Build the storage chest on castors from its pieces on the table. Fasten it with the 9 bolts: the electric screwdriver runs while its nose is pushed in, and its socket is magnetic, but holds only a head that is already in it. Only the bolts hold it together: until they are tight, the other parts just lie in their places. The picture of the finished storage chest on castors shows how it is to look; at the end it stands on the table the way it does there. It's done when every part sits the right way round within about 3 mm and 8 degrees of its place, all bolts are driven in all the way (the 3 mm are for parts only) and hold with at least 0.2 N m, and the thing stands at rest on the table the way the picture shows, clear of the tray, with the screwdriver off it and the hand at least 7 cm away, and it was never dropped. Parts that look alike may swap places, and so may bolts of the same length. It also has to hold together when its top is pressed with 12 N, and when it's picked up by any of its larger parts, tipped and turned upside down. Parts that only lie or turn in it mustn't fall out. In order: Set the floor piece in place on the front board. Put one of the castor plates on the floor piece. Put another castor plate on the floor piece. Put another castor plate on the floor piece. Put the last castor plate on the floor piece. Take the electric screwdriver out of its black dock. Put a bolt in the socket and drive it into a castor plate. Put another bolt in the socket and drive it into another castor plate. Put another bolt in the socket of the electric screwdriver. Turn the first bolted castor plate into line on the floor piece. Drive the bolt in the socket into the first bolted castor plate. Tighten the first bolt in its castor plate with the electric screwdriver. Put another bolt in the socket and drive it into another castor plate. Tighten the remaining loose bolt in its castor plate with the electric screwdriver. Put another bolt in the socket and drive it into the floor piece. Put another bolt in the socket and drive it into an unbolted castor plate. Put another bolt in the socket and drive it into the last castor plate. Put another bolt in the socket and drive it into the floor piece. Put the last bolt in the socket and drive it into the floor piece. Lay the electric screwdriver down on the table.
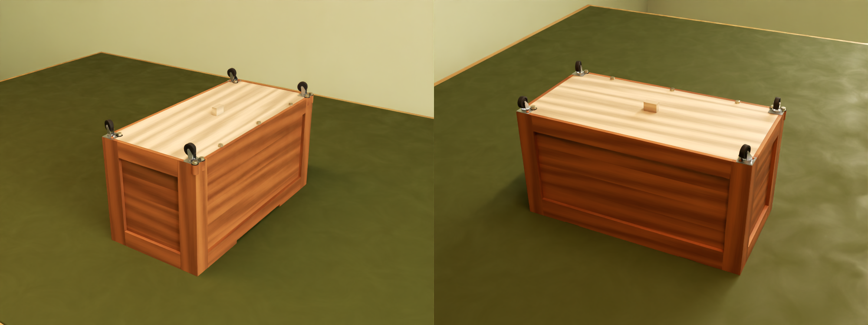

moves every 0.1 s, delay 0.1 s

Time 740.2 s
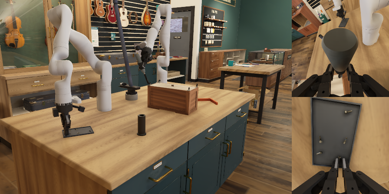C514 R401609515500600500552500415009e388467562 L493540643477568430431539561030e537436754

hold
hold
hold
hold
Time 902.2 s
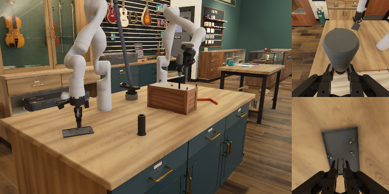C514 R414604525501600499466501594010e432456562 L553540607451566442423500564030e547448705

R494500510500481500500 L499500499
R494500511500481501500
R495500511500481500500
R495499509500482500500
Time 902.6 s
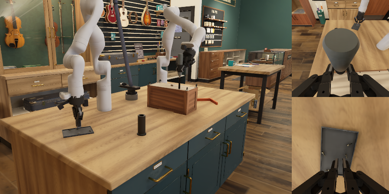C514 R412604529501600500441501581010e427454565 L553540606452566443423500564030e546448705

R495499509501484500500
R498500507500488500500
R497501504500492500500
R499500502500496500500
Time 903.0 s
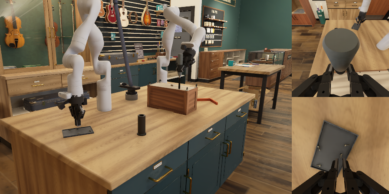C514 R410604533501600500426501567010e424453566 L553540606452566443423500564030e546448705

R499500500
hold
hold
hold
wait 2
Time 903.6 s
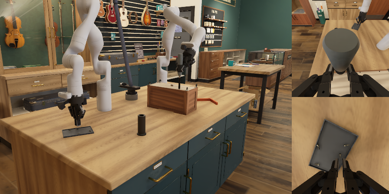C514 R410604533501600500424501565010e423453566 L553540606452566443423500564030e546448705

hold
hold
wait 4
R500500500500499500500
hold
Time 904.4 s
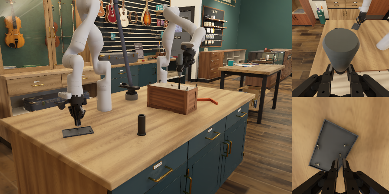C514 R410604533501600500424501565010e423453566 L553540606452566443423500564030e546448705

hold
hold
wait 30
R497501500500502500500 L500502500
R494503499500503500500 L500503500
